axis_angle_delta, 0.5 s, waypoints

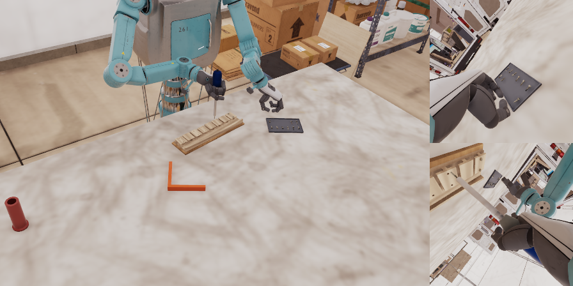R 490 -89 179, 94 -33 -6, 33 94 -3, 0, tips 37 63 103, 19 34 73, 5 33 72. L 534 156 43, 0 0 -100, -61 -79 0, 0, tips 17 -36 106, 18 -58 108, 6 -43 74. Base. Camera 1548 -922 1060, -61 47 -64, 57 82 6

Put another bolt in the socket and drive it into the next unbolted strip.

right position: 0.7 -0.1 -0.2; rotation: 0.40 0.91 0.00 0.3; thumb: -0.2 0.2 -0.1; index: 0.2 1.3 -1.7; middle: 0.0 1.1 -1.6
left position: 0.0 0.0 0.0; thumb: 0.0 -0.1 0.0; index: 0.0 0.0 0.0; middle: 0.0 0.0 0.0
